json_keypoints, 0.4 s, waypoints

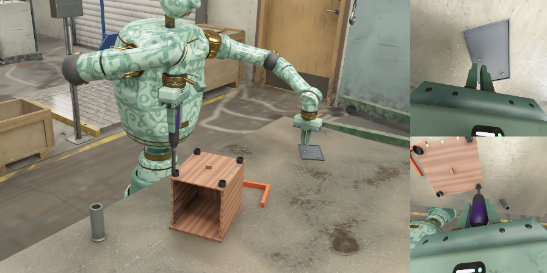R 464 -384 344, 0 -1 -100, 34 -94 1, 31. L 509 390 44, 0 -1 -100, 99 14 0, 8. Base. Camera 1248 -1213 809, -58 71 -40, 77 64 3
{"right": {"points": [463.6, -383.7, 463.5, 455.4, -360.5, 343.4, 472.5, -408.2, 343.7]}, "left": {"points": [508.6, 391.0, 164.2, 523.0, 392.3, 44.2, 494.8, 388.3, 44.2]}, "base": [0.0, 0.0, 0.000]}

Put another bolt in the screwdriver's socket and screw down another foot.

{"right": {"points": [464.2, -383.7, 464.4, 457.2, -364.4, 344.4, 471.1, -402.8, 344.4]}, "left": {"points": [509.1, 390.8, 164.0, 523.8, 392.2, 44.0, 494.9, 388.1, 44.0]}}
